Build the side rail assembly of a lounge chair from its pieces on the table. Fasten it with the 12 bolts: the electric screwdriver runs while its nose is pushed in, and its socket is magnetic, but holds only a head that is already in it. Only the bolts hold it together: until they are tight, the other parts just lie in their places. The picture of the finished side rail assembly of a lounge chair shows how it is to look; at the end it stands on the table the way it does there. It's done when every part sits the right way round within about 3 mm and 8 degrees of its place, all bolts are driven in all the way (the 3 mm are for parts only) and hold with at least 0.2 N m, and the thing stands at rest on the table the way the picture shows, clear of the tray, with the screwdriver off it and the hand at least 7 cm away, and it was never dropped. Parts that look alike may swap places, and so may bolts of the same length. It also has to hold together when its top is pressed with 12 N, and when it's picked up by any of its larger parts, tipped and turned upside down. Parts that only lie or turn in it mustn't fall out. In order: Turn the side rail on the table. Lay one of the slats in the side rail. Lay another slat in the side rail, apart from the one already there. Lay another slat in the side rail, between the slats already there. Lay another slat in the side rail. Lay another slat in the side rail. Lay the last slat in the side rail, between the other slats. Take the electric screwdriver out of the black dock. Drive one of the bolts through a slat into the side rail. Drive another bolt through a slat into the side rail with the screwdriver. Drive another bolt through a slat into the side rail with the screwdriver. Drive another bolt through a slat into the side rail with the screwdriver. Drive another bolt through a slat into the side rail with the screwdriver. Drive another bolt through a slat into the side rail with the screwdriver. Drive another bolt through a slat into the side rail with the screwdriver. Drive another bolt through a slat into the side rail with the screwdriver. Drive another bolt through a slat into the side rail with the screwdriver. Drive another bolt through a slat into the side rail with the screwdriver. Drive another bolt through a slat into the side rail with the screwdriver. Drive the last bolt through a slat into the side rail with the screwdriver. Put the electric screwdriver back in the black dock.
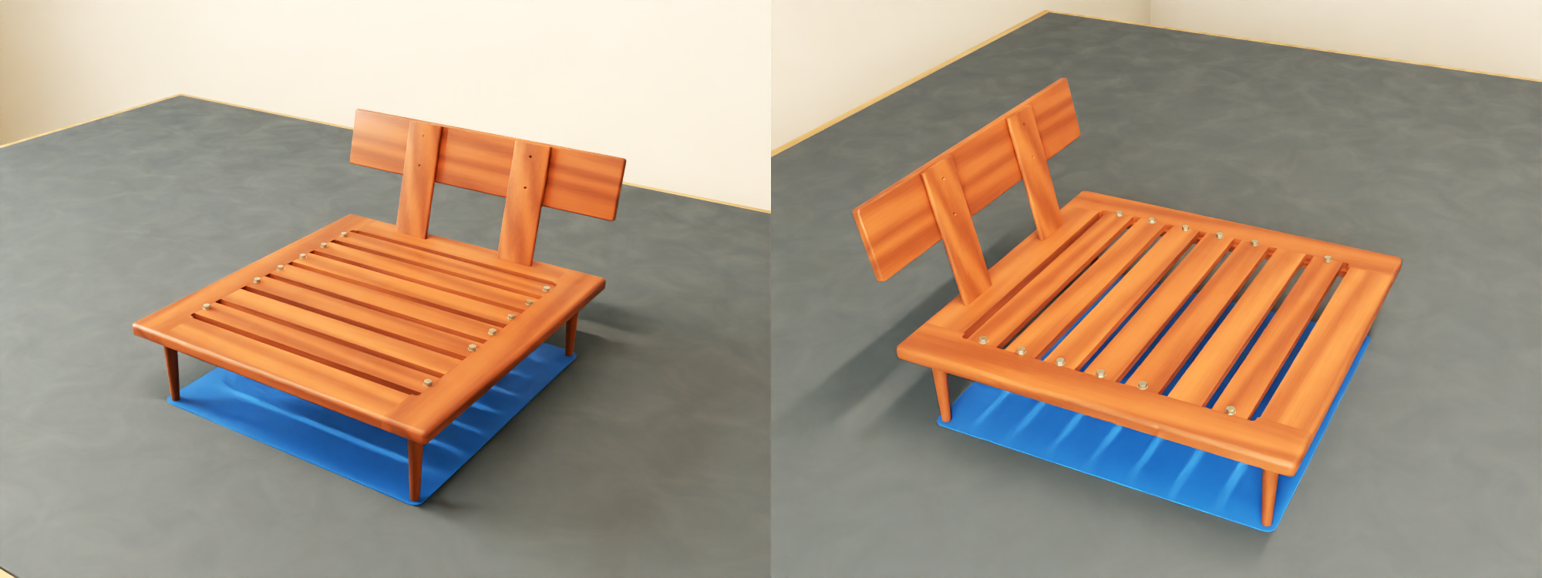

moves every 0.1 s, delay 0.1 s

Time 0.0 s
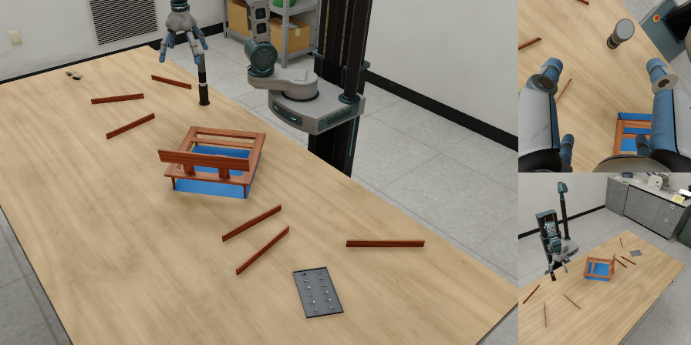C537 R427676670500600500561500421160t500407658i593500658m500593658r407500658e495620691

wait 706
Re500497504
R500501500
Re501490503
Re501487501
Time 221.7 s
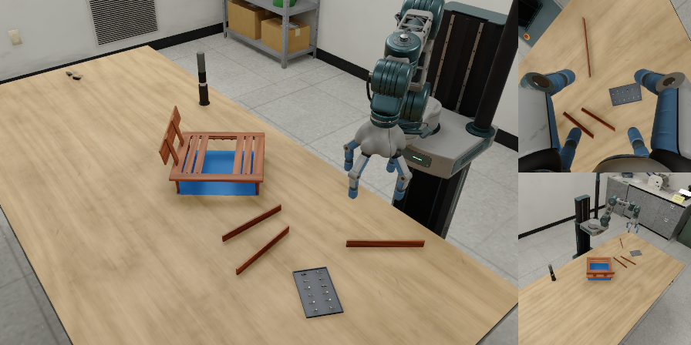C537 R563671470500600500425500434124t500428658i572500657m500571658r428500658e595597535

hold
R501500499
hold
hold
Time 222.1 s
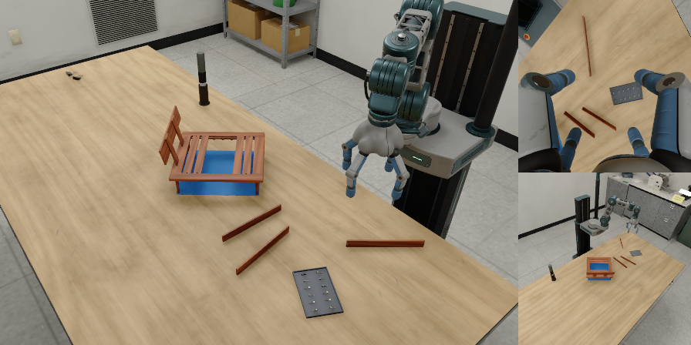C537 R563671470500600500425500434124t500428658i572500657m500571658r428500658e595597535

hold
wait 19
R500501500500499500500
R502505498500495500500
R504510497500489500500t500501500i497500500m500499500r502500500
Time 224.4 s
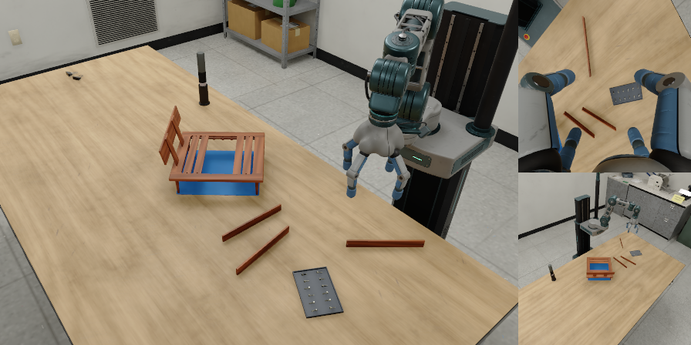C537 R563671470500600500425500434124t500428658i572500657m500571658r428500658e595597535

R506516497500483500500t500505500i492500500m500493500r507500500
R507520497500478500500t500508501i487500501m500488501r512500501
R510525496500474500500t500512500i482500500m500483500r517500500
R512528497500471500500i489500500m500489500r511500500
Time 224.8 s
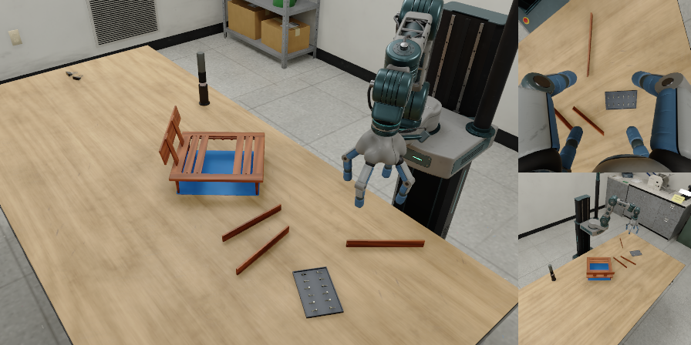C537 R566678469500600500446500416110t500434658i563500658m500564658r436500658e594598533

R513528499500470500500t500511498i486500498m500486498r514500498
R513528501500470500500t500501500i503500500m500502500r498500500
R513527502499471500500t500499500m500504500r496500500
R515527503499470499500
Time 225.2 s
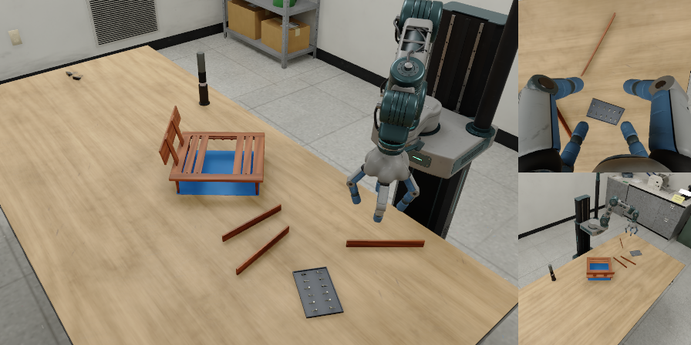C537 R571691468500600501487500401091t500443657i553500657m500553658r447500657e593598531

R516526505500470499500
R517527507500471500500
R518527508500471500500
R517525510500472500500r499500500
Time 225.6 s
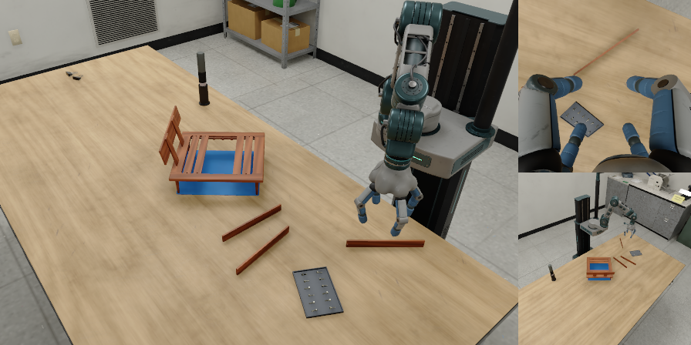C537 R578702471500600500530500404097t500442657i558500658m500558658r442500658e593599530

R515522511500475500500
R513519511499479500500
R511515510499483500500
R508511508500486500500
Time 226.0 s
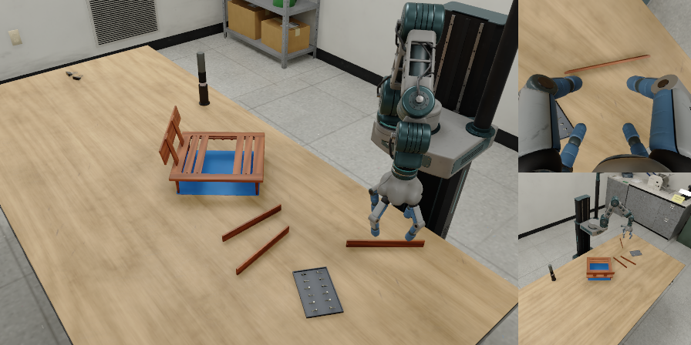C537 R584711475500600500561500421097t500442657i558500658m500558658r442500658e594599529

R506507506500490500500
R504505504500494500500
R502502502500497500500
hold
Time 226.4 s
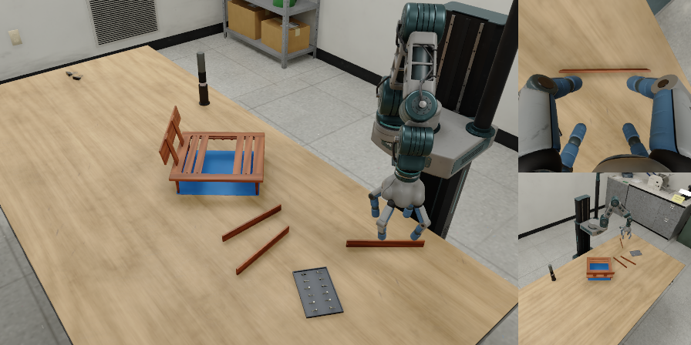C537 R587714477500600500571500429097t500442657i558500658m500558658r442500658e594599529

hold
hold
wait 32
R500502501
R500508502
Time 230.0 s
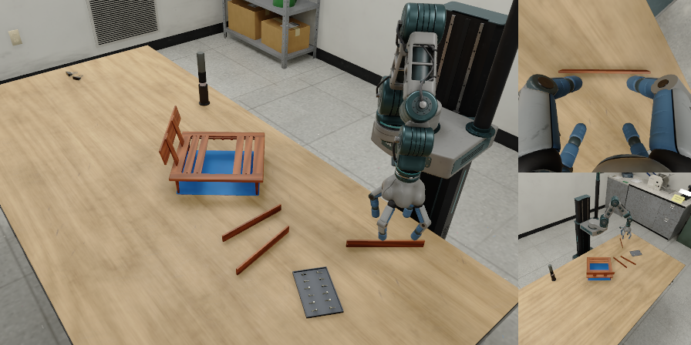C537 R587714477500600500571500430097t500442657i558500658m500558658r442500658e594599529

R499517504
R498527507500501500500
R498534509
R498537509
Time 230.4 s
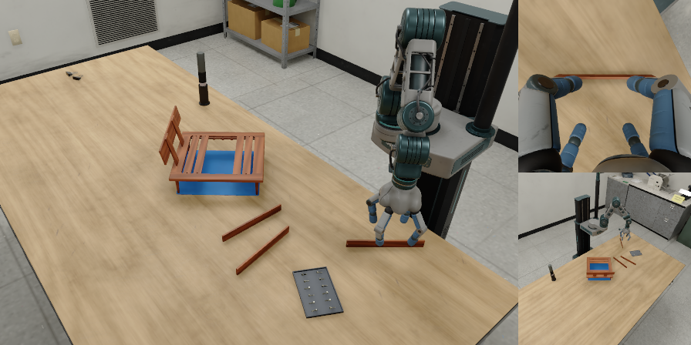C537 R586725480500600501570500429097t500442657i558500658m500558658r442500658e593602523

R499536506
R499531504
R500524502
R500517500
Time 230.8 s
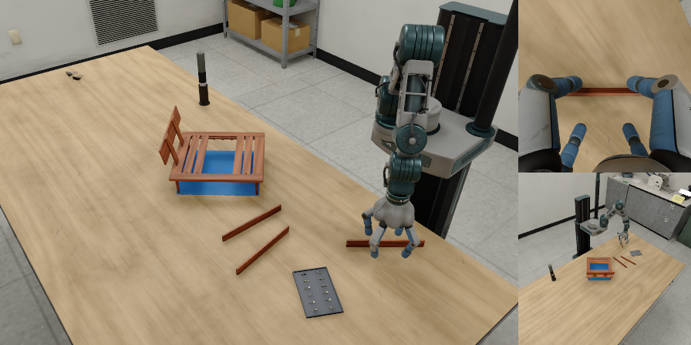C537 R586737482500600501570500429097t500442657i558500658m500558658r442500658e591607516

R501511499
R500505500
R500501500
hold
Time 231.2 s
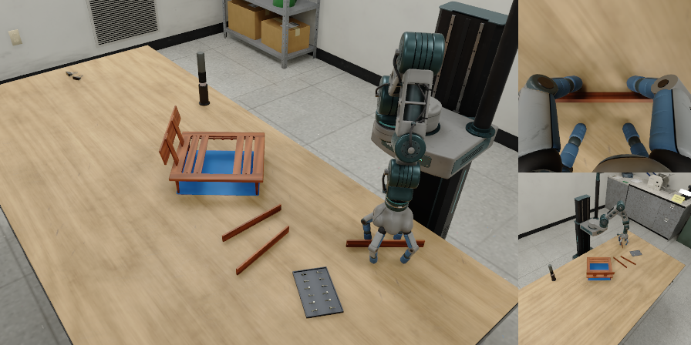C537 R586741482500600500570500429097t500442657i558500658m500558658r442500658e591610512

Rt500507500i493500500m500493500r507500500
Rt500512500i488500500m500488500r512500500
Rt500512500i488500500r512500500
Rt500503500i495500499m500495499r505500499
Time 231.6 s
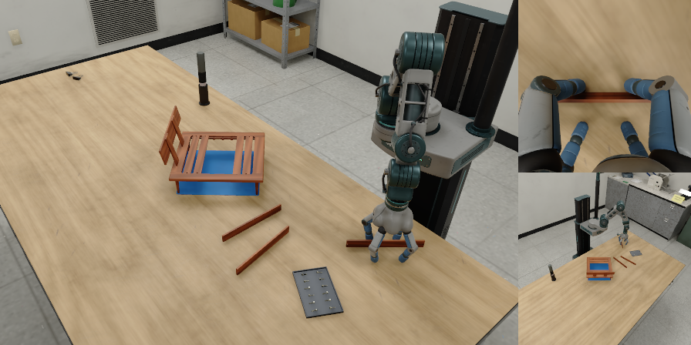C537 R586741482500600500570500429078t500452657i549500658m500549658r451500658e591610512

Rt500507499i489500498m500489498r511500498
Rt500511498i484500496m500483496r516500496
Rt500508499i489500498m500489498r511500498
Rt500509498i488500497m500488497r512500497
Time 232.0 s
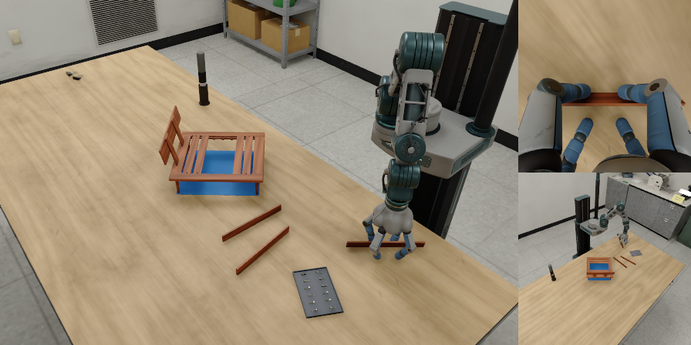C537 R586741482500600500570500429055t500461656i536500655m500535655r464500655e591610512

Rt500508498i490500498m500490498r510500498
Rt500508498i490500498m500490498r510500498
Rt500495503i509500504m500509504r491500504
Rt500492503i512500504m500513504r488500504
